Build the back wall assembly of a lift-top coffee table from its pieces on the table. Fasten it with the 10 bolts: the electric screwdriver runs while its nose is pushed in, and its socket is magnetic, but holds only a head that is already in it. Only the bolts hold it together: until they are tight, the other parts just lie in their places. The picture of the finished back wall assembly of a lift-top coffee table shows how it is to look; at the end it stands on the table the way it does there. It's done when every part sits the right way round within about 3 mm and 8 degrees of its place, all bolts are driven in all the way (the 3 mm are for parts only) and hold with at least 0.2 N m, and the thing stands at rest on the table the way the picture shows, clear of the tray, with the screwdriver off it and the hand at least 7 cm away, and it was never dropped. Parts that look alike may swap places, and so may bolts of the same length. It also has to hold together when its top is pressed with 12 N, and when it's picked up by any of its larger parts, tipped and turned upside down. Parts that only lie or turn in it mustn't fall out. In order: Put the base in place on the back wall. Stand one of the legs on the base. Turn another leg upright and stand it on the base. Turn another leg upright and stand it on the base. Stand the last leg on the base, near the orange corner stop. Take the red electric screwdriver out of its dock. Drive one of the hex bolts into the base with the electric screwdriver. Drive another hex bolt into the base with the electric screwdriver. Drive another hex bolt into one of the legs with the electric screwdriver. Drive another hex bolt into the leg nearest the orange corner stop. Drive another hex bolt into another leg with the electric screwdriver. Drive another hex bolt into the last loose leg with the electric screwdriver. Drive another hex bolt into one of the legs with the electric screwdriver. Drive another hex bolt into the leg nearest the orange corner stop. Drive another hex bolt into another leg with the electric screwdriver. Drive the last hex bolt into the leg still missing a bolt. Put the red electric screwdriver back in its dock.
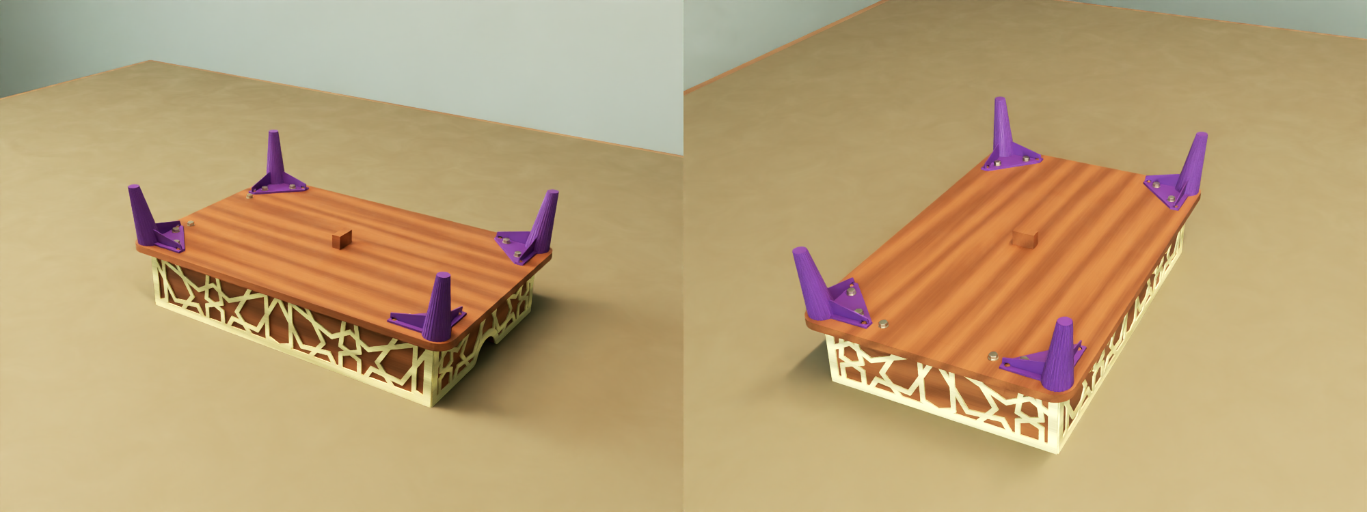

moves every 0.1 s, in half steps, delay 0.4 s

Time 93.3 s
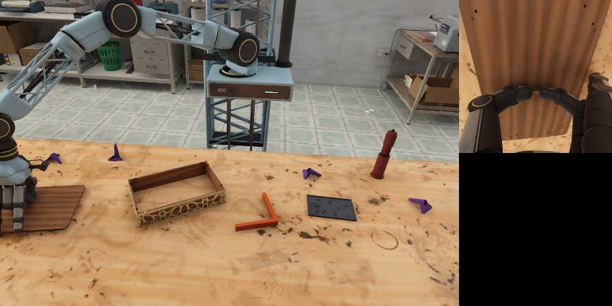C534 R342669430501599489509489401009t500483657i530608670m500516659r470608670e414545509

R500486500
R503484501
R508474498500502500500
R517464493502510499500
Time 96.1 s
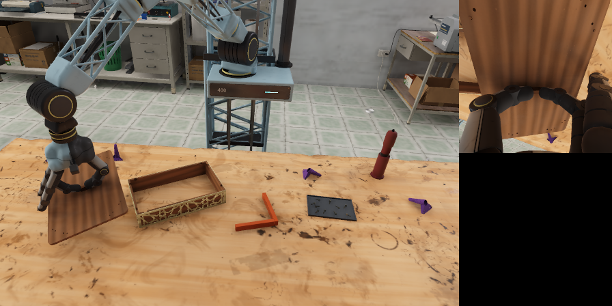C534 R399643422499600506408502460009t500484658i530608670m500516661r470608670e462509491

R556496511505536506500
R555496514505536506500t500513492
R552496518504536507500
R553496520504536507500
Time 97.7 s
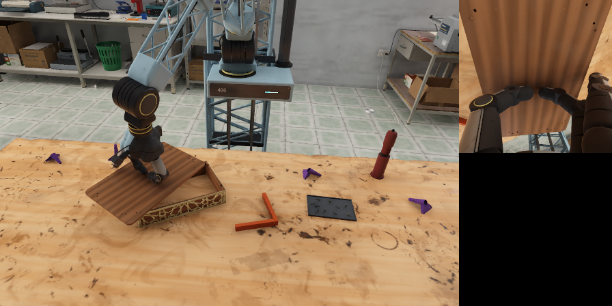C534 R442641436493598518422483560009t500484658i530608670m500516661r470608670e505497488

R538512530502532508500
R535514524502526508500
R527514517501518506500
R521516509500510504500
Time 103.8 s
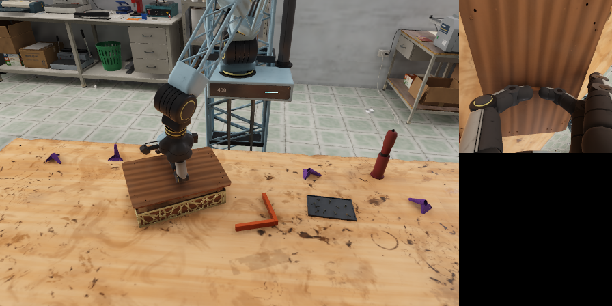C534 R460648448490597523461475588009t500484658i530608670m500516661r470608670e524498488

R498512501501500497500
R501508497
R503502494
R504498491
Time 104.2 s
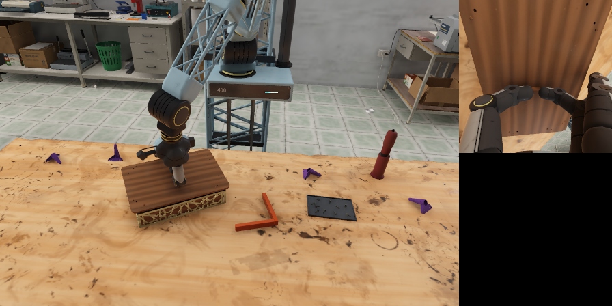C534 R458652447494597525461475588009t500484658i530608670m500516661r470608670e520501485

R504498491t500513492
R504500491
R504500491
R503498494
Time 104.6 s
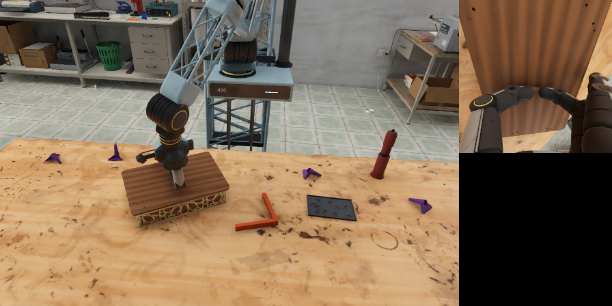C534 R458654447495597525460475588009t500484658i530608670m500516661r470608670e519502484

R503500496497500499500
R502502499495500498500
R501502502495500498500
R501502502495500498500
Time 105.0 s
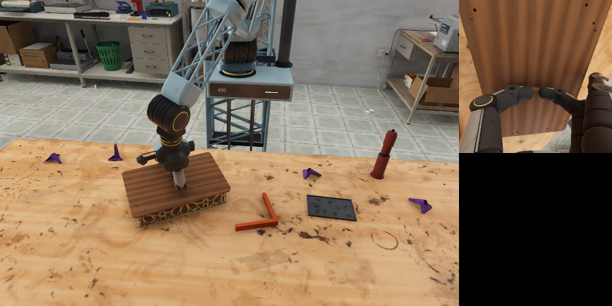C534 R459654445495597525460475588009t500484658i530608670m500516661r470608670e520503483

R501502502
R498502501496500497500
R498502501496500497500
R498502501496500497500m500478485
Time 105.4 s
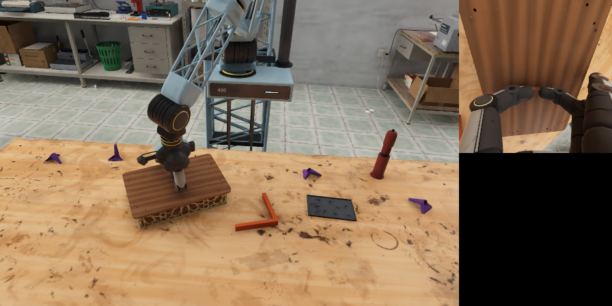C534 R459654445495597522460478589009t500484658i530608670m500516661r470608670e519502484

R497502499495500498500
R497502499
R496502502496500497500
R498502501496500497500
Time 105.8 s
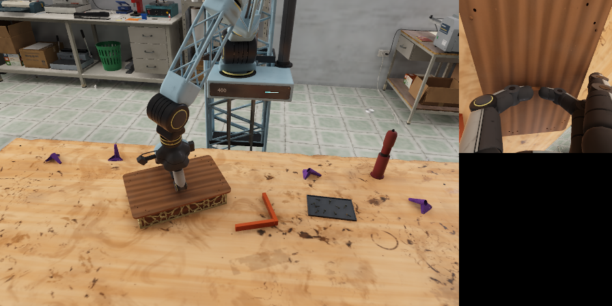C534 R459655445497598520460481590009t500484658i530608670m500516661r470608670e517501485

R499502503495500498500
R501502502
R501504502496500497500
R500504500496500497500m500478486
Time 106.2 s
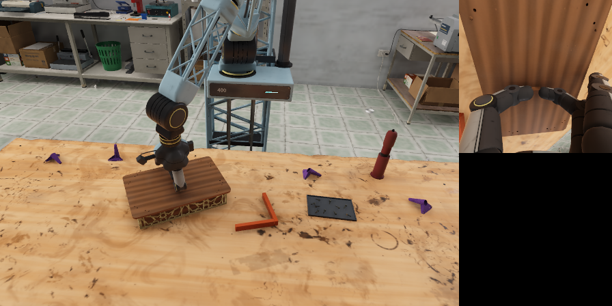C534 R459656445498599517459484590009t500484658i530608670m500516661r470608670e515500485

R500506500
Rt500508495m500487493
Rt500501500m500498500
Rt500499500m500500501
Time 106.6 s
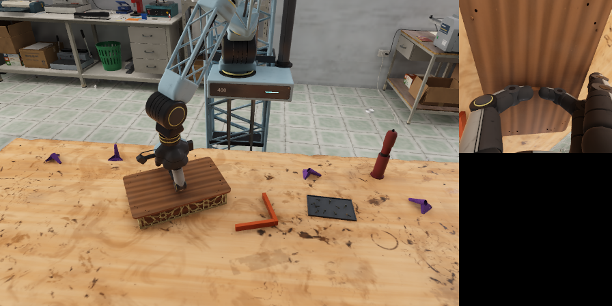C534 R459656445499599514459487590009t500484658i530608670m500516661r470608670e513499487

Rm500501500
Rt500498500m500501500
Rt500498500m500501499
R500502500t500494500m500504499
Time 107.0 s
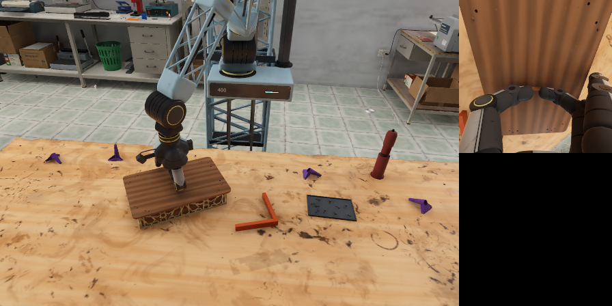C534 R459656445500599513459488591009t500484658i530608670m500516661r470608670e512498487

Rt500492500i500508494m500505499r500508494
Ri500512491r500512491
Rt500494501i500512491m500501500r500512491
Ri500509493m500499500r500509493
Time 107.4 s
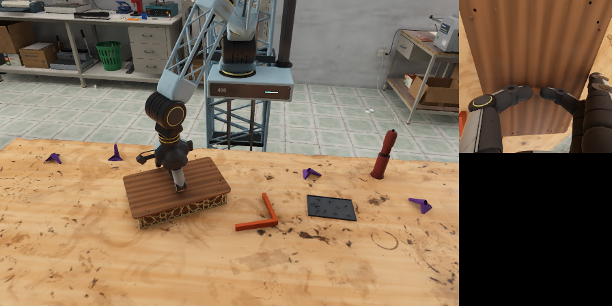C534 R459657445500599513459488591013t500482658i530608670m500518661r470608670e512498487

R500504500i500506494r500506494
R500506500t500498501
R500508500i500504496r500504496
R498510501t500500501i500504496m500498499r500504496
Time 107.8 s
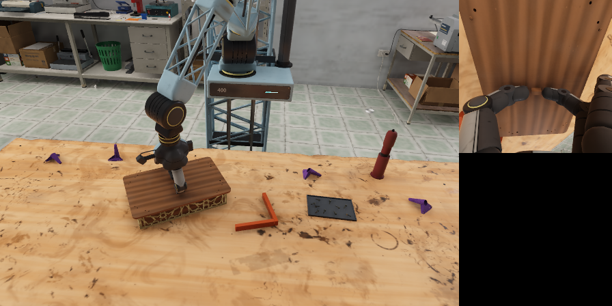C534 R459657445500599513459488591023t500476657i530619662m500522660r470619662e512498487

R498510501t500502500i500503498m500495498r500503498
R498510501t500504500i500498502m500492497r500498502
Rt500504500i500494504m500491496r500494504
R501510502i500491507m500492497r500491507
R504506500t500498502i500505495m500503501r500505495
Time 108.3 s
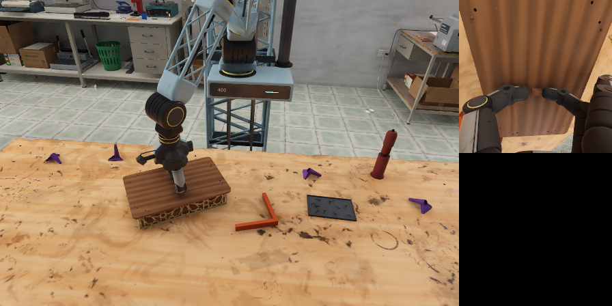C534 R459657445500599512459489591022t500476656i530620661m500521660r470620661e512499486

R504504503t500497503i500510491r500510491
R501504502t500496504m500505502
R499504503
Rt500496504m500501500
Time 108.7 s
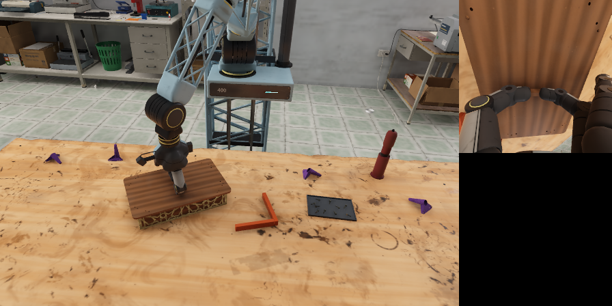C534 R459658445500599512459489591014t500480655i530614665m500517658r470614665e511499486

Rt500495504i500501500m500499500r500501500
R500506500
R502506499t500495505
hold
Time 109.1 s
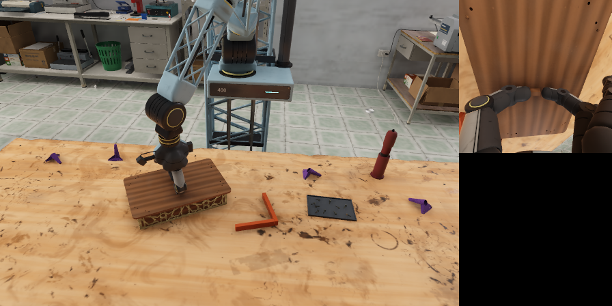C534 R459658445500599512459489591019t500479656i530624657m500521660r470624657e511499486

Rt500494505
hold
Rt500493505
hold
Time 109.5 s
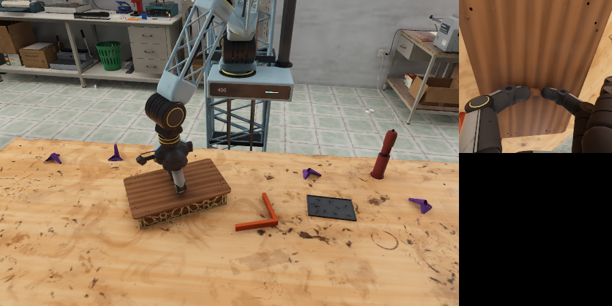C534 R459658445500599512459489591018t500479656i530625657m500521660r470625657e511499486

Rt500492505
hold
R502506499t500489505m500502500
R502502499t500485505m500505500
R502494499t500484505
R502478499e502486512
R502466499t500490503
R500456500t500500499
R500458500t500507497
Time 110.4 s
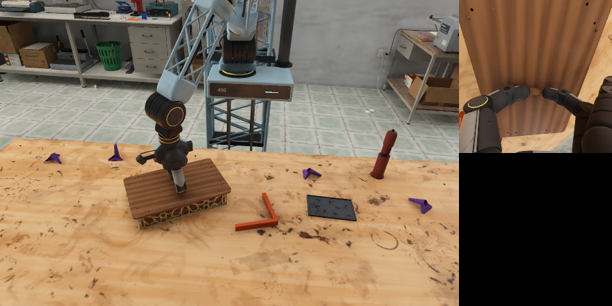C534 R459657445500599512459489591026t500474658i530625657m500523660r470625657e511498487

R500468500t500509497
R500480500
R500492500
Rt500502499
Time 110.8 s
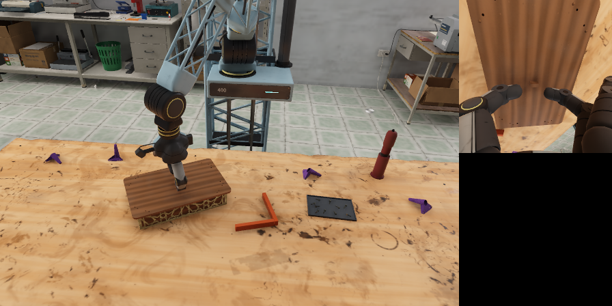C534 R459650445500599512459489591038t500464661i530625657m500525660r470625657e512495490

hold
hold
hold
hold
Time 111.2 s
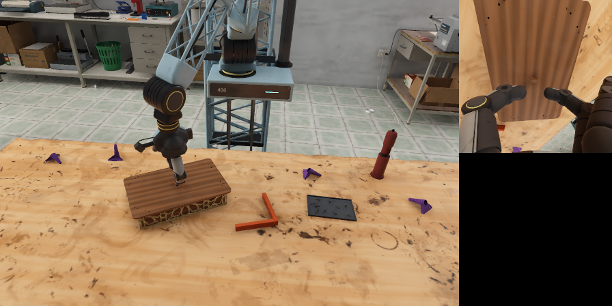C534 R459646445500599513459488591030t500472659i530625657m500525660r470625657e513492493

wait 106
R498496501t500496500m500503500
R495488503t500495500m500505500
R486478512499496498500t500495500
R472474528499486498500
R452474546500476496500
R434478559501466493500
R422484570501462493500
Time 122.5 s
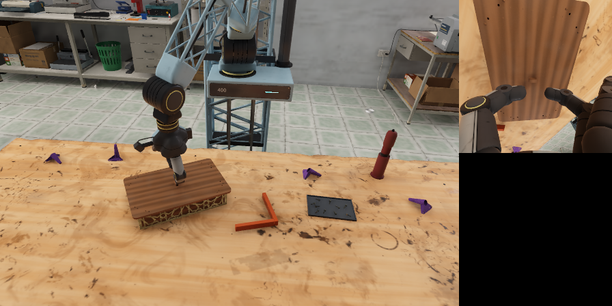C534 R459646445500599513459488591034t500470658i530625657m500528660r470625657e513492493

R416490576498460492500
R415496579496458493500
R414502577496458493500
R416506578497458495500
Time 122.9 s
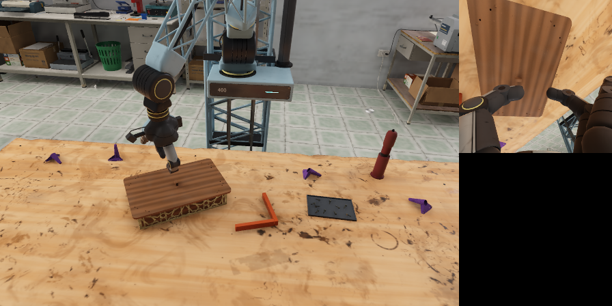C534 R450641453501599512445490583039t500467658i530625657m500530660r470625657e506487499

R416510576495458496500
R416512576494460497500
R417516575494462497500
R423518572492462497500
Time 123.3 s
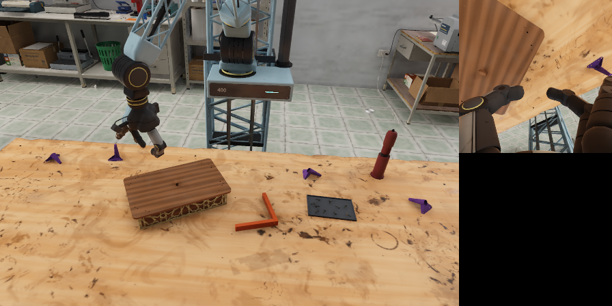C534 R433640469502599511423495563040t500467658i530625657m500530660r470625657e491483507

R428522569493464499500
R430524568493464499500
R430532564492464502500e435516527
R430538564492466502500e441522513
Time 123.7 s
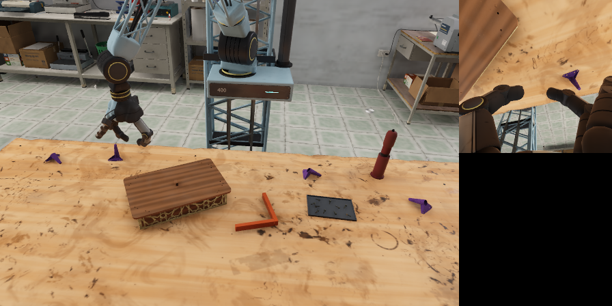C534 R415642484503600508408500538040t500467658i530625657m500530660r470625657e476482514

R440544554495472503500
R454546542495480503500
R473540526496490502500
R489530513
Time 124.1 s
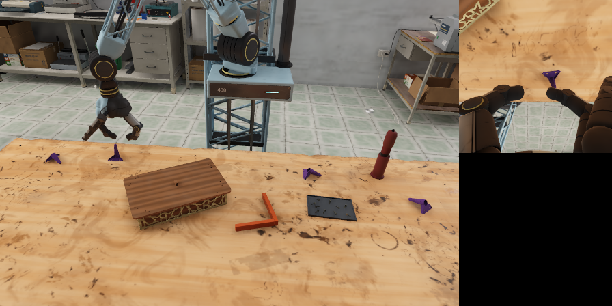C534 R401648498502600503401502512040t500467658i530625657m500530660r470625657e461484522

R498514501
hold
R501500502
hold
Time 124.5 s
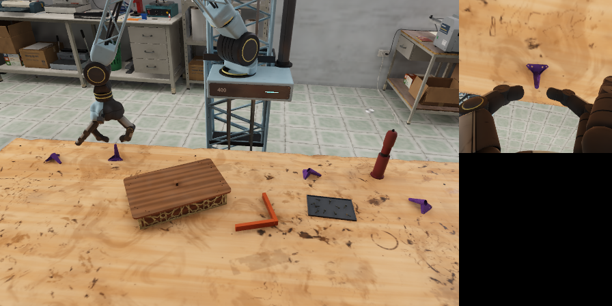C534 R391657507501600500400501497040t500467658i530625657m500530660r470625657e449489524

hold
hold
hold
hold
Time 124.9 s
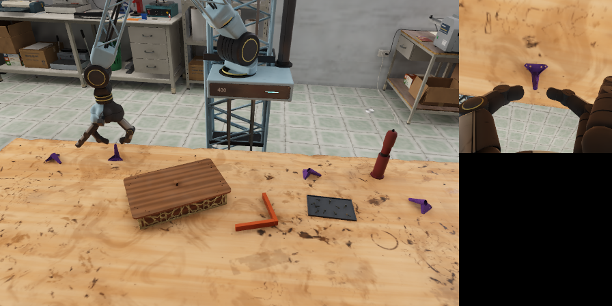C534 R390659508501600500400501497040t500467658i530625657m500530660r470625657e448491524

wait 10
R500502500t500505500m500496500
R500506500t500507500m500495500
R499514498501500502500m500495500
R501524497t500500499m500499499
R501530497t500501499i500497502m500496498r500497502
R500530500t500501499i500493506m500496498r500493506
R500524500i500492506r500492506
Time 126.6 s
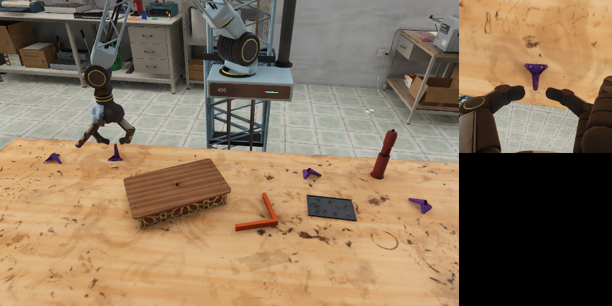C534 R390659508501600500400501497034t500470658i530625657m500528660r470625657e448491524

R502518499t500502499i500492506m500497499r500492506
R502510499t500503500i500492506r500492506
Ri500492505m500498500r500492505
Rt500500501i500510492m500502502r500510492
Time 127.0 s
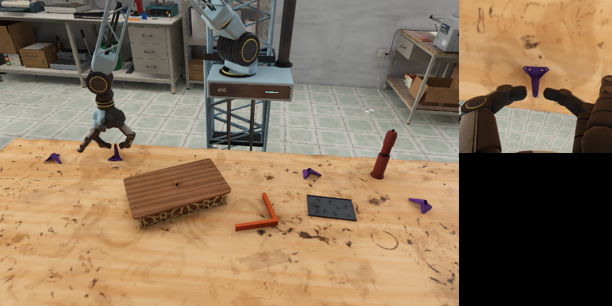C534 R390665507500600500400500497027t500473657i530622660m500524659r470622660e445494521

Rt500500501m500501502
Rt500503501m500497502
Rt500505501i500505496r500505496
Rt500505500m500495500
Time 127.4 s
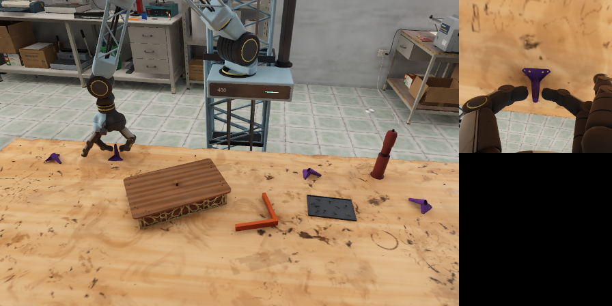C534 R390667507500600500400500497022t500475657i530612667m500521658r470612667e443496521

Rt500505500m500495500
Rm500495500
Rt500503500m500495500
Rt500499499m500499499
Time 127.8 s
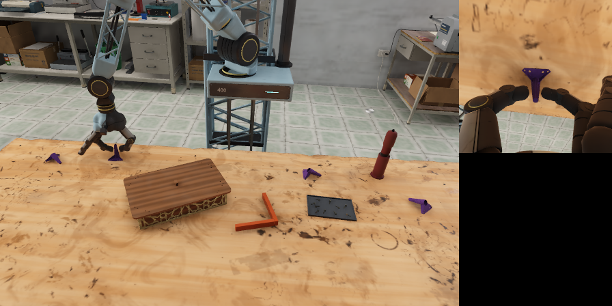C534 R391667507500600500400500497019t500477658i530624657m500519660r470624657e443496521

Rt500501499i500498501m500497498r500498501
Rt500502498i500494505m500496497r500494505
Ri500492506r500492506
Rt500503498i500492506m500495498r500492506
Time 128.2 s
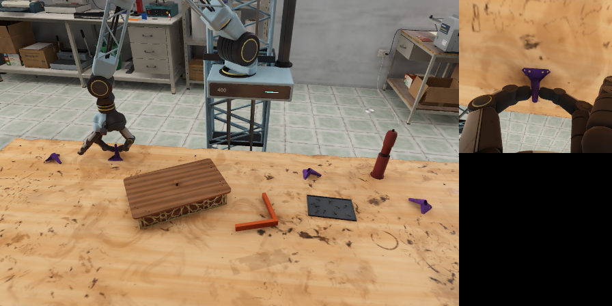C534 R391667507500600500400500497011t500481659i530625657m500515661r470625657e443496521

Rt500503499i500492506r500492506
Ri500492505r500492505
Ri500492505r500492505
Ri500492505r500492505
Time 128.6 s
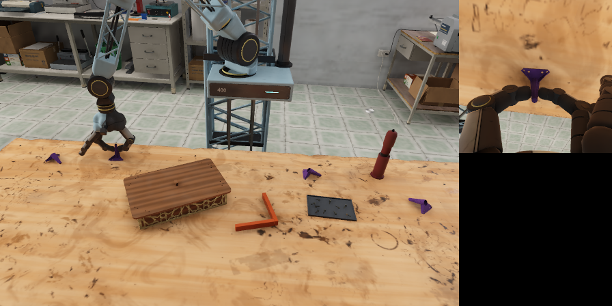C534 R391667507500600500400500497010t500481658i530620661m500514659r470620661e443496521

Ri500494504r500494504
Ri500494504r500494504
Ri500494503r500494503
hold
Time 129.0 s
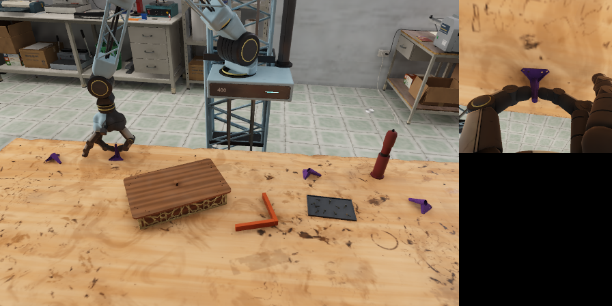C534 R391667507500600500400500497009t500481658i530610668m500514660r470610668e443496521

hold
hold
hold
hold
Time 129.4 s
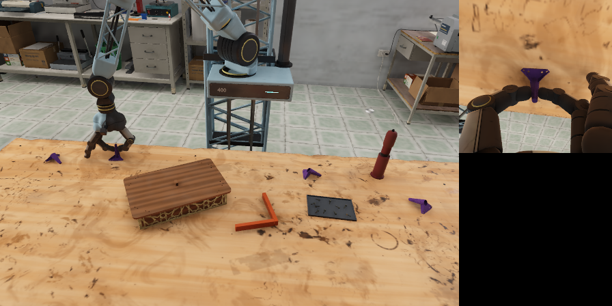C534 R391667507500600500400500497009t500481658i530603672m500514660r470603672e443496521

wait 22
R500496500
R500490500
R500486500
R500486500
R500484500
R501478497500498500500
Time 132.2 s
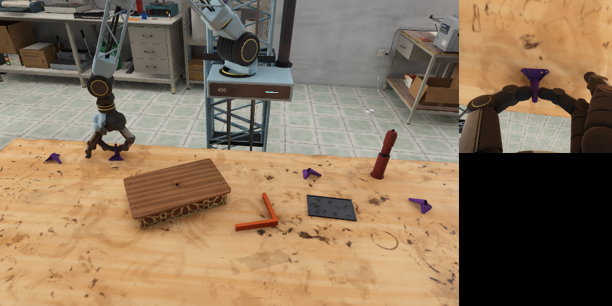C534 R390667507500600500400500497009t500481658i530600673m500514660r470600673e443496521

R505464488500494500500
R510452477500486500500
R515446465501478502500
R521448453501470502500
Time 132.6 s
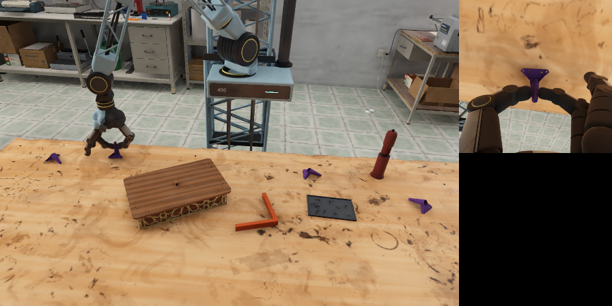C534 R390664507500600500400500497009t500481658i530600673m500514660r470600673e445494522

R525454444503466501500
R526462441502464499500
R528470440502462499500
R527476440500462500500
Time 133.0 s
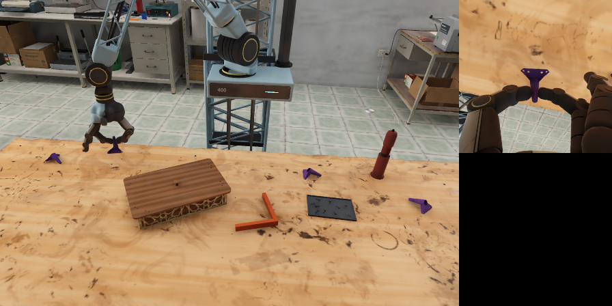C534 R393654502499600500401499485009t500481658i530600673m500514660r470600673e452489523

R530478437500464500500
R528480438500464500500
R528482438500464500500
R529486440500464500500
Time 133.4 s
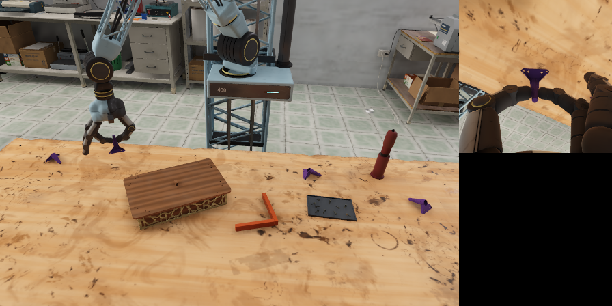C534 R398647490499600501408499460009t500481658i530600673m500514660r470600673e459485522

R529490440500464500500
R529494440500464500500
R529496440501464502500
R529498440501464502500
